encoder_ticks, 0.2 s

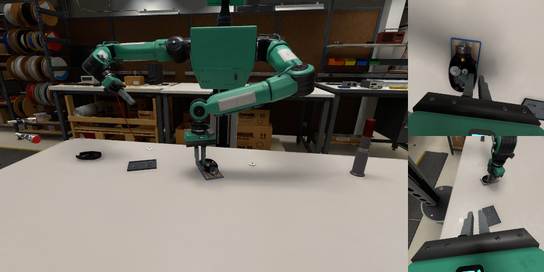R joints 31 89 -41 115 -51 65 -93, 435 -360 1006, 0 71 -71, 96 19 19, 12. L joints 73 11 -101 87 -107 76 -76, 535 -42 799, 1 1 -100, 41 -91 -1, 12. Torso joints 668. Base. Camera 1291 103 1170, -93 -16 -33, -17 99 0
2398,3056,1578,3359,1464,2787,989,12,2875,2170,902,3034,829,2911,1181,12,668,0,0,2048

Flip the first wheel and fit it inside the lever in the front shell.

2397,3056,1578,3359,1464,2786,989,12,2883,2173,906,3043,836,2920,1184,12,668,0,0,2048
